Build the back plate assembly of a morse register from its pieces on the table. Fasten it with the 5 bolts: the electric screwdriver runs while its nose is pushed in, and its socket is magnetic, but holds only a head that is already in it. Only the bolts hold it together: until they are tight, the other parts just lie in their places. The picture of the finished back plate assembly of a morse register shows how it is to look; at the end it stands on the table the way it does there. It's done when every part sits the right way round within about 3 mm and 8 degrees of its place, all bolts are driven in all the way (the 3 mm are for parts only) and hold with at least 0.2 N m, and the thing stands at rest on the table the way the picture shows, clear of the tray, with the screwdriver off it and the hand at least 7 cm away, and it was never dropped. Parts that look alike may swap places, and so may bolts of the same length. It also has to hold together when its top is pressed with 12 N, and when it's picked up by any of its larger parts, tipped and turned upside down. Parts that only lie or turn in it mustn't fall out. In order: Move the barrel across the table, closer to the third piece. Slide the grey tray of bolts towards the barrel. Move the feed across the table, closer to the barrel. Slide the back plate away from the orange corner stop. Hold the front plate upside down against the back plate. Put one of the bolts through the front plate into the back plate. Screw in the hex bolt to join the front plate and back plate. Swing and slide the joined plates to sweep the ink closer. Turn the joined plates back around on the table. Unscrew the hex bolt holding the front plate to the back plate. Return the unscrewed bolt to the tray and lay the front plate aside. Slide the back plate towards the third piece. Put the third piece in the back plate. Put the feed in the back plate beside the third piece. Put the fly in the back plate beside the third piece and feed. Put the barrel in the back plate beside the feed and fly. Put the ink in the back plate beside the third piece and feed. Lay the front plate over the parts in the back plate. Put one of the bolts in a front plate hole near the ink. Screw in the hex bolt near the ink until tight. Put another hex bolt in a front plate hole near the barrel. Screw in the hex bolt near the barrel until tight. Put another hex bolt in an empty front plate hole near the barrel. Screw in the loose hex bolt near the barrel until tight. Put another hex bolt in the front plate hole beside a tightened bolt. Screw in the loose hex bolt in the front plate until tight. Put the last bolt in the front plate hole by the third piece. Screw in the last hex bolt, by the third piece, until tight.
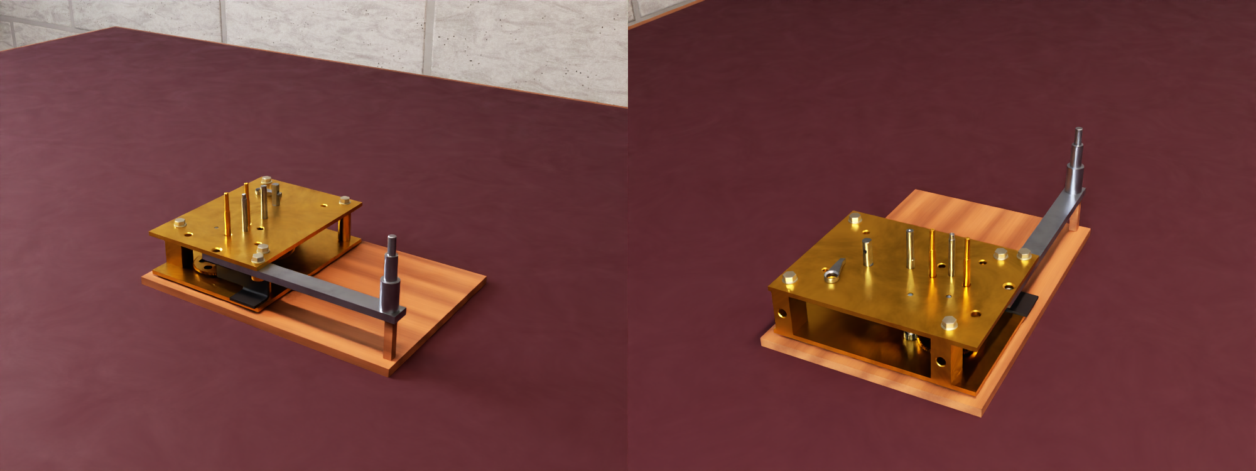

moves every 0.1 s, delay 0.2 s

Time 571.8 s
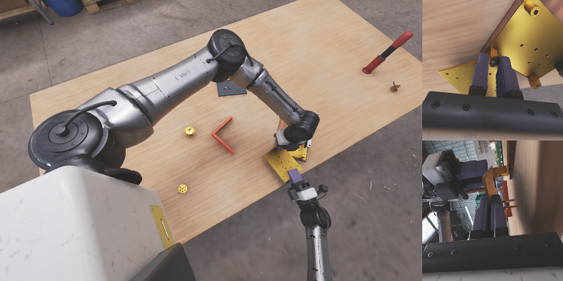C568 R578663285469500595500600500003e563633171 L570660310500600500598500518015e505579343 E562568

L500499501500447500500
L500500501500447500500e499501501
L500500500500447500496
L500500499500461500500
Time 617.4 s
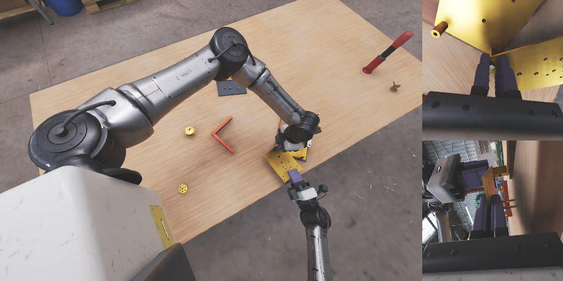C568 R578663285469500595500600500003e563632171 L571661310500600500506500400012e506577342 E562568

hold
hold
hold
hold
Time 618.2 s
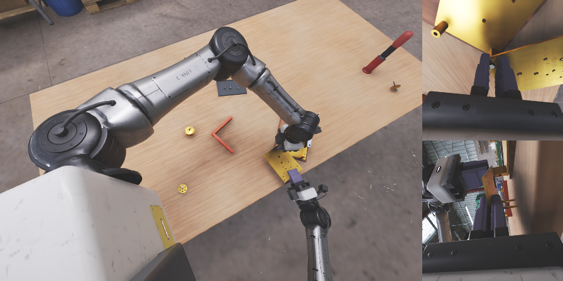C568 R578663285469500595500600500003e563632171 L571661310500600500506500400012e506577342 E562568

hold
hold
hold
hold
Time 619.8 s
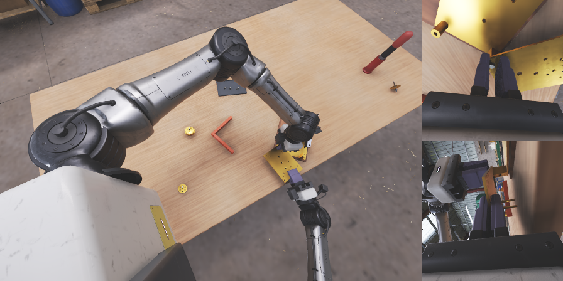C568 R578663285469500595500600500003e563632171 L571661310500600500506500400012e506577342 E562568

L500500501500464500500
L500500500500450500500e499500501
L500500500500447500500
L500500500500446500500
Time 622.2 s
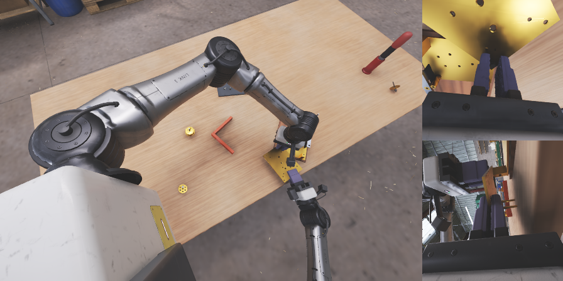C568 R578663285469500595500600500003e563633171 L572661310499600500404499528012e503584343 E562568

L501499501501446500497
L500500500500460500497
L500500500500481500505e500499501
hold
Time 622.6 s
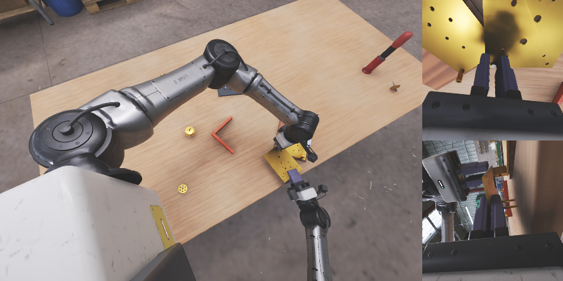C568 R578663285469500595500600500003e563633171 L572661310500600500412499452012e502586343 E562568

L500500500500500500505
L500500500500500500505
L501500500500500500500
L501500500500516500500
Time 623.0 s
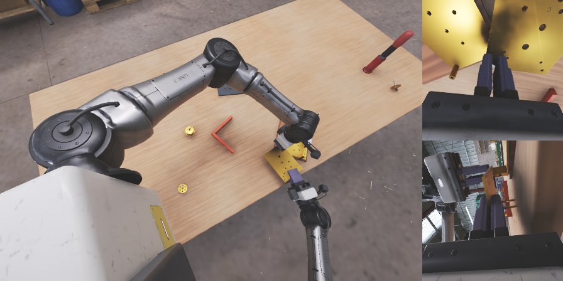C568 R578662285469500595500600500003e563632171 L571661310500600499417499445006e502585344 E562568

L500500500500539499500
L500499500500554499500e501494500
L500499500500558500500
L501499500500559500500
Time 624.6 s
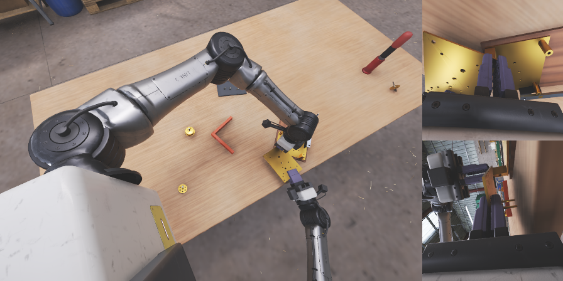C568 R578663285469500595500600500003e563633171 L570661310500600500574500567006e504581343 E562568

L500500500500559500500e502497499
L500500500500559500500
L500500500500559500500
L500500500500559500500e501497499
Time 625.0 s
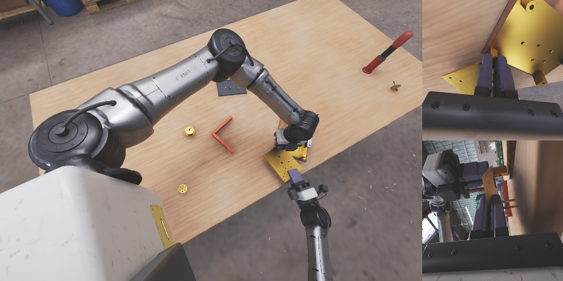C568 R578662285469500595500600500003e563632171 L570661310500600500599500487006e505579343 E562568

L500500500500559500500
L500500501500559500500
L500500501500559500515e501497500
L501500501500544499506
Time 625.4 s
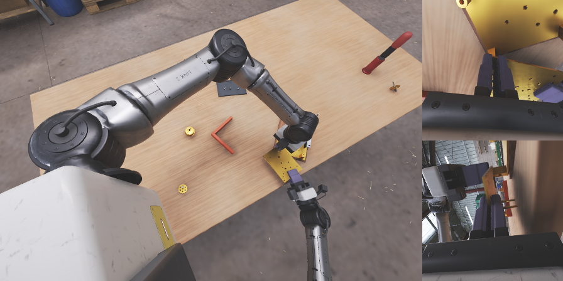C568 R578663285469500595500600500003e563633171 L571662310500600500554500416006e505579343 E562568

L501500500500520500500
hold
L500500500500500500500
L500500501500500500496
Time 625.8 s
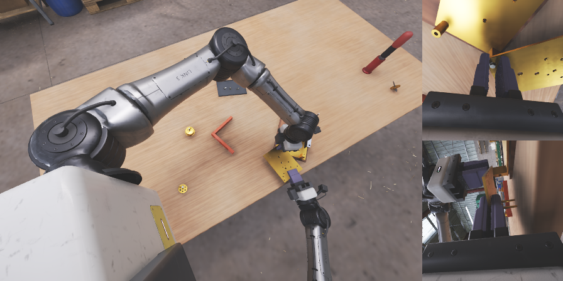C568 R578663285469500595500600500003e563633171 L571661311500600500506500400017e506578342 E562568

hold
L500500500
hold
hold
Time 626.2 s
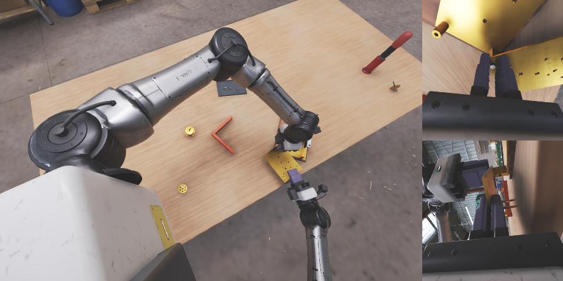C568 R578663285469500595500600500003e563633171 L571661311500600500505500400012e506578342 E562568

L500500500500500499495
hold
hold
hold
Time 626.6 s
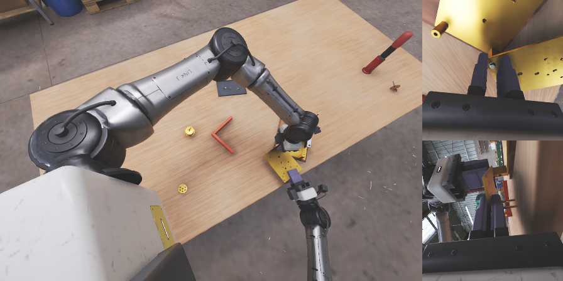C568 R578663285469500595500600500003e563633171 L571661311501600500506500400017e506578343 E562568

hold
hold
hold
hold
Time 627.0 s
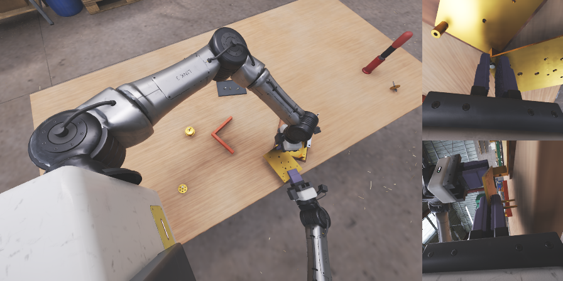C568 R578663285469500595500600500003e563633171 L571661311501600500506500400012e506578343 E562568

hold
hold
hold
hold
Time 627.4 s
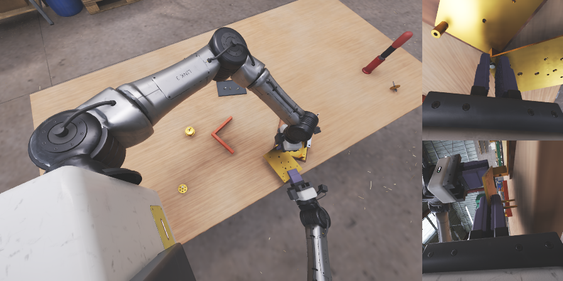C568 R578663285469500595500600500003e563633171 L571661311501600500506500400012e506578343 E562568

hold
hold
hold
hold
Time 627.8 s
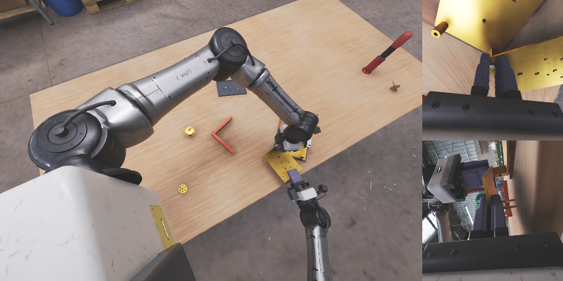C568 R578663285469500595500600500003e563633171 L571661311501600500506500400012e506578343 E562568

hold
hold
hold
hold
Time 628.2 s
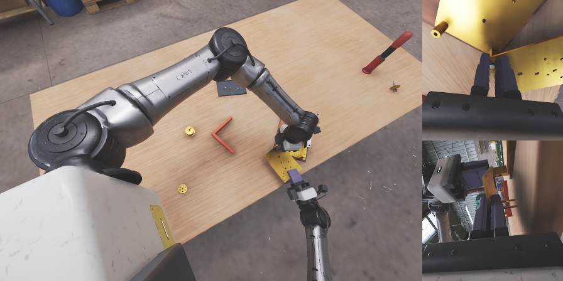C568 R578663285469500595500600500003e563633171 L571661311501600500506500400012e506578343 E562568

hold
hold
hold
hold
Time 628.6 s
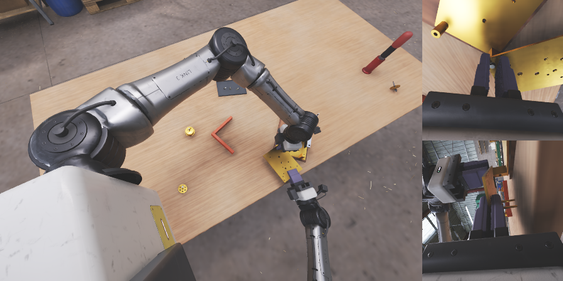C568 R578663285469500595500600500003e563633171 L571661311501600500506500400012e506578343 E562568

hold
hold
hold
hold
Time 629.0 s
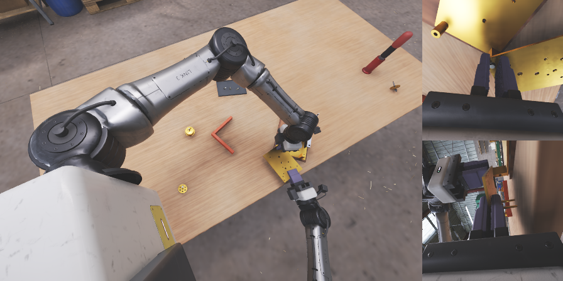C568 R578663285469500595500600500003e563633171 L571661311501600500506500400012e506578343 E562568

hold
hold
hold
L500500500500491501500
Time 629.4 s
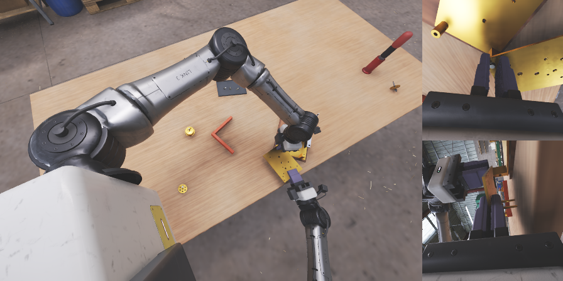C568 R578663285469500595500600500003e563633171 L571661311501600500506500400012e506578343 E562568

L500500500500471501500
L500500500500454500500e500501500
L500500501500447500500
L500500501500445500500e500500500
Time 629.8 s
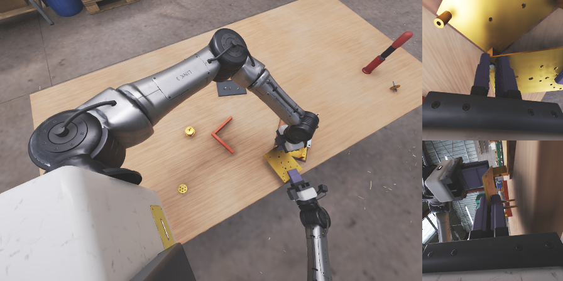C568 R578663285469500595500600500003e563633171 L571661310500600500533500406012e506578342 E562568

L500500500500445500500
L500500500500446500500
L500500500500446500500e499502501
L500500500500445500500
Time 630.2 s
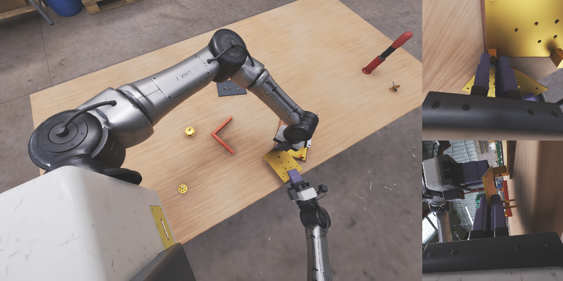C568 R578663285469500595500600500003e563633171 L571661310500600500591500458012e505579343 E562568

L500499500500446500500
L500500500500446500500e499501500
L500501500500445500500
L500500500500445500500
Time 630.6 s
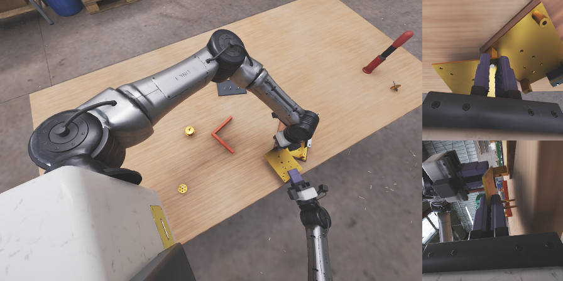C568 R578662285469500595500600500003e563632171 L570661310500600500593499537012e505579343 E562568

L500500500500446500500e499502500
L500500500500446500500
L500500500500446500500
L499500500500446500500e499502501
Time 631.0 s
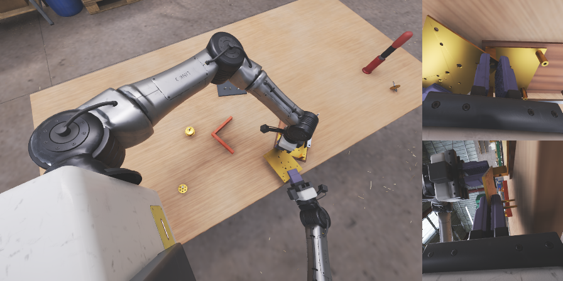C568 R578663285469500595500600500003e563633171 L571662310500600501538499593012e504581343 E562568

L499500500500445500500
L500500500500445500500
L500500500500446500500e499503500
L501500500500446500500
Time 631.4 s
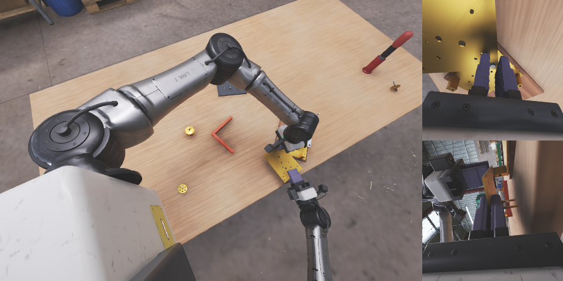C568 R578663285469500595500600500003e563633171 L571661309499600501459499591012e504582343 E562568

L501500501500446500500
L500501501500445500500e498503501
L500500500500445500500
L500499500500446500500
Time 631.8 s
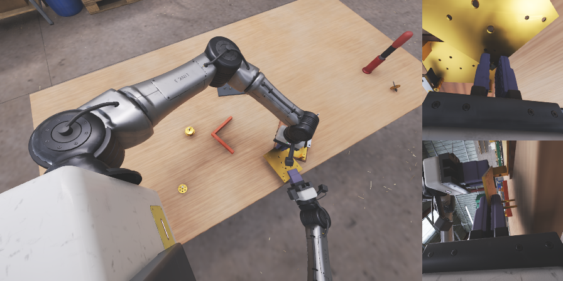C568 R578663285469500595500600500003e563632171 L571661310499600500406499534012e503584343 E562568

L500499500500446500500e498503501
L500500500500454499497
L500500500500475499505
L500500501500492500500
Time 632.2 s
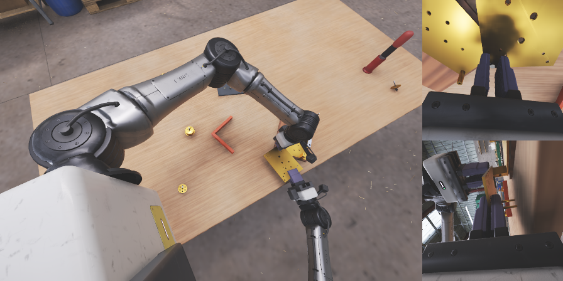C568 R578662285469500595500600500003e563632171 L571660310499600500410499457012e502585344 E562568

L500500500500499500505
L500500500500500500505
hold
L500500500500509500500
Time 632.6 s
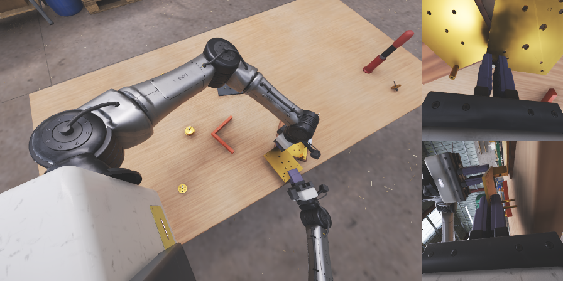C568 R578662285469500595500600500003e563632170 L571660310500600500417500445006e502585344 E562568

L501500500500532500500
L501500500500551500500e503494499
L500500500500558500500
L500500501500558500500
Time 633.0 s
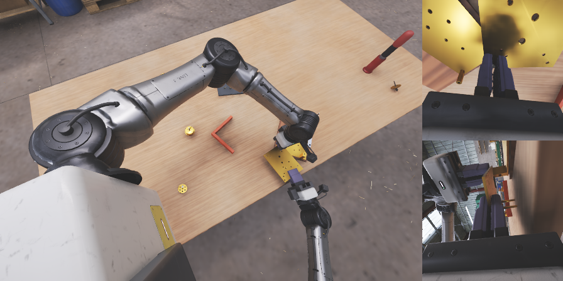C568 R578662285469500595500600500003e563632170 L571660310500600500404499473006e502585344 E562568

L500500501500558500500e502495499
L500500500500559500500
L501500500500559500500
L501500500500559500500e503495499
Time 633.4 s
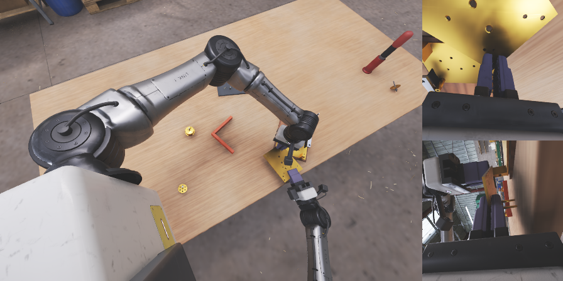C568 R578663285469500595500600500003e563633171 L571661310500600500417500555006e503584344 E562568

L501500500500559500500
L500499500501559500500
L500499500500559500500e502496500
L500500500500559500500
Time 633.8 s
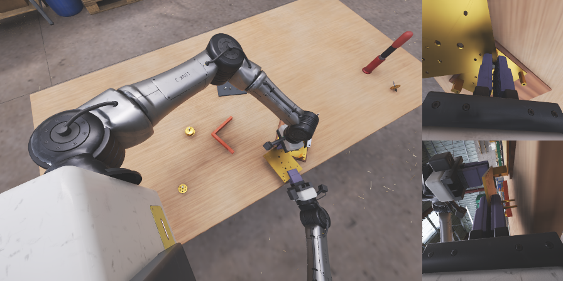C568 R578663285469500595500600500003e563633171 L571661309499600500489500599006e504582343 E562568

L500500500500559500500e502496499
L500500500500559500500
L500499500500559500500
L500499500500559500500e501496500
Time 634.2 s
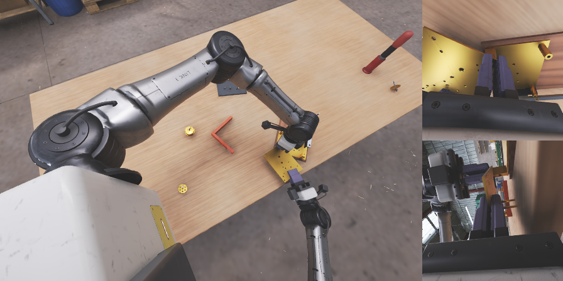C568 R578663285469500595500600500003e563633171 L570661310500600501569500572006e505581343 E562568

L500499501500559500500
L500500501500559500500e501496500
L500500500500559500500
L500500500500559500500
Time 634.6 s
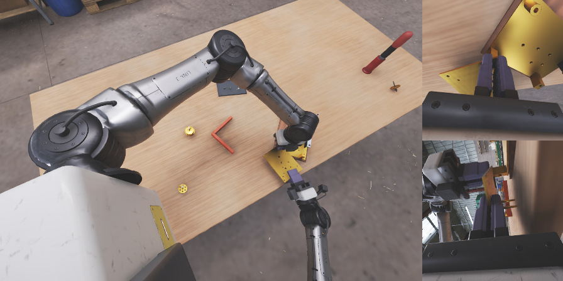C568 R578663285469500595500600500003e563633171 L570661310500600500600500493006e505579343 E562568

L500500500500559500500e501496500
L500500500500559500500
L500499500500559500500
L500499500500550500514e500497500
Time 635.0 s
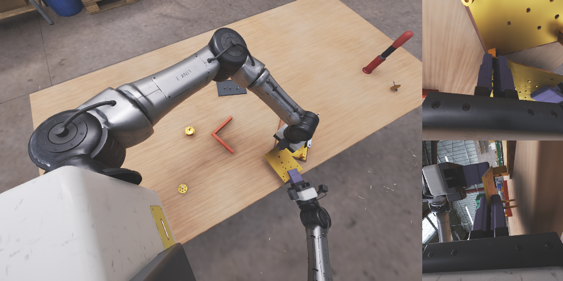C568 R578662285469500595500600500003e563632171 L571661310500600500559500419006e505578343 E562568

L500499500500527500506
hold
L500500500499501500500
hold
